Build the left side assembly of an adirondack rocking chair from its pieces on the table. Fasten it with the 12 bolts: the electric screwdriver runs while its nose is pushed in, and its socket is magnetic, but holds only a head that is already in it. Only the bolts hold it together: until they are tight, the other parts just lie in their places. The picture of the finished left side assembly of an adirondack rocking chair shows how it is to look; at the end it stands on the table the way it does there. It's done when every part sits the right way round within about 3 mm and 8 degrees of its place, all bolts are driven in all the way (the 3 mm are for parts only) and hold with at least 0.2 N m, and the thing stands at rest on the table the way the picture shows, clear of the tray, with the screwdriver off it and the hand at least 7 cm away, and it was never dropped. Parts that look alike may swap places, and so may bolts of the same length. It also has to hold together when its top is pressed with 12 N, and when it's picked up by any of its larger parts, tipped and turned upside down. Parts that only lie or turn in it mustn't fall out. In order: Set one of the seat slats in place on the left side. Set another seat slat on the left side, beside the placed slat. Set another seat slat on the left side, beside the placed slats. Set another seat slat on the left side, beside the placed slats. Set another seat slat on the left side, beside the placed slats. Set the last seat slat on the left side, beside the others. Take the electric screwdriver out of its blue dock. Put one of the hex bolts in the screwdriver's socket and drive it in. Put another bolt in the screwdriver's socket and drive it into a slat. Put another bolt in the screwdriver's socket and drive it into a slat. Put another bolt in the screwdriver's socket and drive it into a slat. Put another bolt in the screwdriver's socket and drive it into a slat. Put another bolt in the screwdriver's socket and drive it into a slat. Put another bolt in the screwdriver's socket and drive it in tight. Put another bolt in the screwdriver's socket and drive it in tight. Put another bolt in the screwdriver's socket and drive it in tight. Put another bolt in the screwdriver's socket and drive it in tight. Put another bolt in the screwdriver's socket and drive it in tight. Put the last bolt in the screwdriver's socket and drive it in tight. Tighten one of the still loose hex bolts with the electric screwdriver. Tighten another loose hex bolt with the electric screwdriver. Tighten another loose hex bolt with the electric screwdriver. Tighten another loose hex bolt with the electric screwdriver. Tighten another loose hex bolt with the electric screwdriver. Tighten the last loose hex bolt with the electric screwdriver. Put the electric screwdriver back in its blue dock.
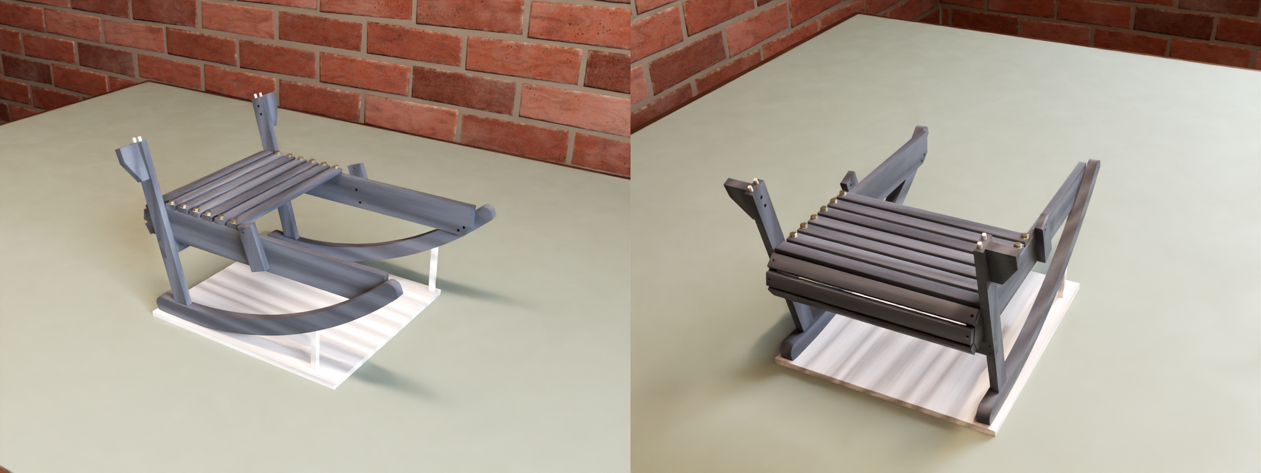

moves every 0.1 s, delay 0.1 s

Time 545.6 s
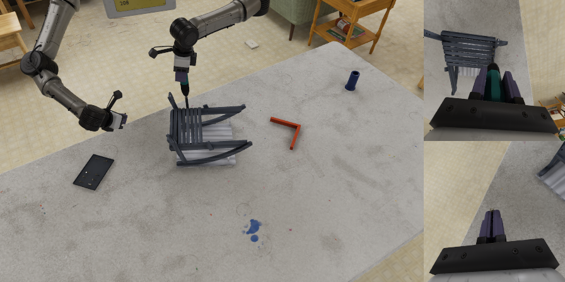C550 R411739481536569563586500450002e336694507 L470695488484599502502499600030e540648541

R501499500500501500500
hold
hold
hold
hold
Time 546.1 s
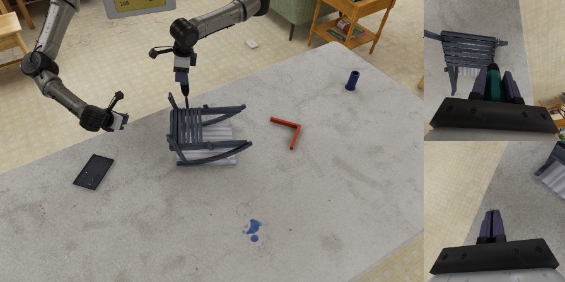C550 R411739481537569563585501448002e336694507 L470694488484599501502499600030e540647541

hold
hold
hold
hold
hold
hold
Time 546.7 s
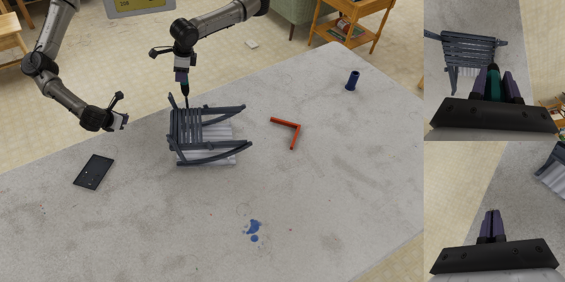C550 R411739481537569563585501448002e336694507 L470694488484599501502499600030e540647541

hold
L500503500
L500506500
L500506500
hold
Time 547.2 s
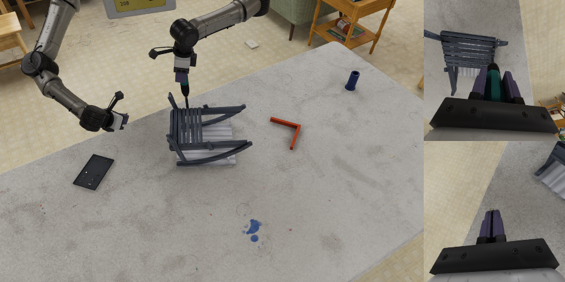C550 R411739481537569563585501448002e336694507 L470695488484599502502499600030e540648541

L500504501
hold
hold
L500504500
hold
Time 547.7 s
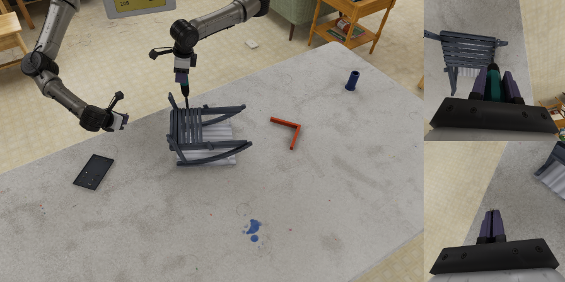C550 R411739481537569563585501448002e336694507 L470695488484599501502499600030e540648541

hold
hold
L500504500
hold
hold
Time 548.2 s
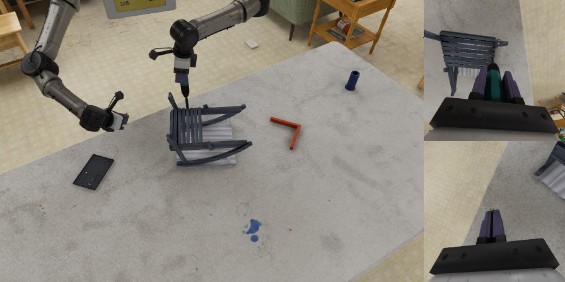C550 R411739481537569563585501448002e336694507 L470695488484599502502498600030e540648541

L500501501
L500499501
L500499500
L500500500
hold
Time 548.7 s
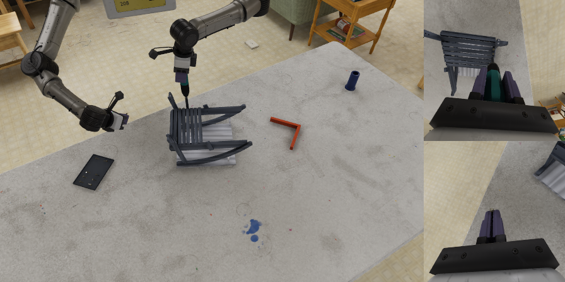C550 R411739481537569563585501448002e336694507 L470695488484599501502499600030e540648541

hold
hold
hold
hold
hold
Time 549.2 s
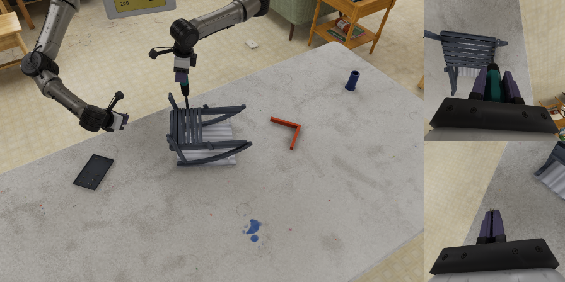C550 R411739481537569563585501448002e336694507 L470695488484599501502499600030e540648541

hold
hold
hold
hold
hold
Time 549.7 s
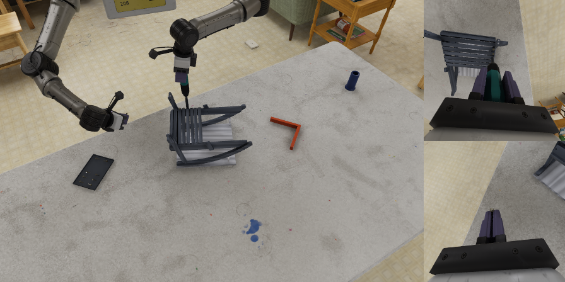C550 R411739481537569563585501448002e336694507 L470695488484599501502499600030e540648541

hold
hold
hold
hold
hold
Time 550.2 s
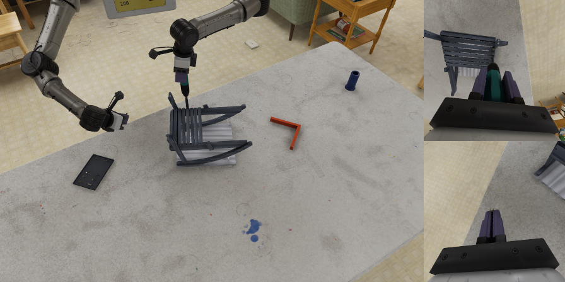C550 R411739481537569563585501448002e336694507 L470695488484599501502499600030e540648541

hold
hold
hold
hold
hold
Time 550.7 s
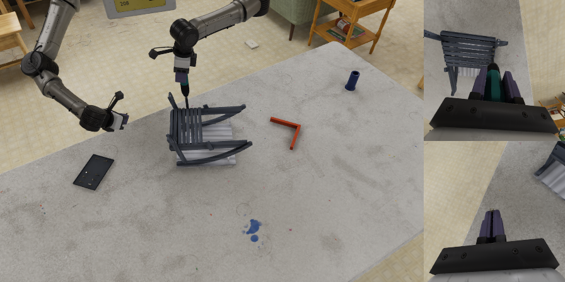C550 R411739481537569563585501448002e336694507 L470695488484599501502499600030e540648541

hold
hold
hold
hold
hold
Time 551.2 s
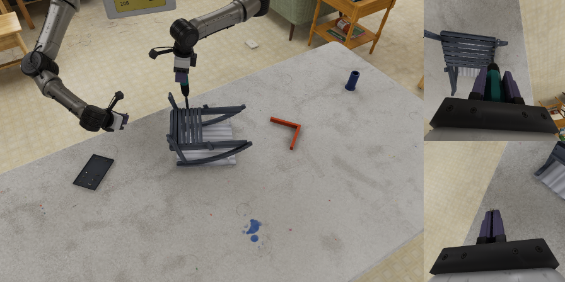C550 R411739481537569563585501448002e336694507 L470695488484599501502499600030e540648541

hold
hold
hold
hold
hold
